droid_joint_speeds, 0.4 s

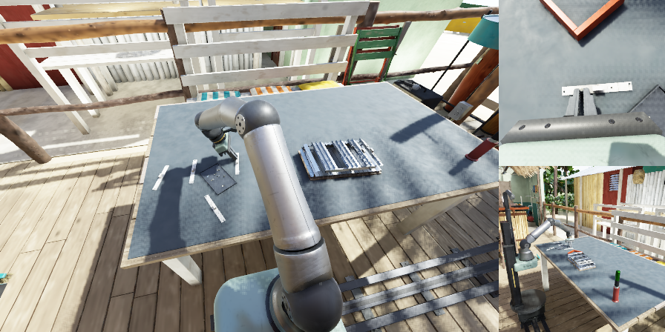R joints -6 51 18 76 -40 75 -44, 626 77 16, -8 -46 -89, -99 16 0, 6. Torso joints 380. Base. Camera 10 134 630, 66 -14 -74, -20 -98 0

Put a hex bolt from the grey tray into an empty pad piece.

[0.00, -0.01, 0.00, 0.03, 0.00, -0.01, 0.01, 0.96, 0.000, 0.000, 0.000, 0.000]
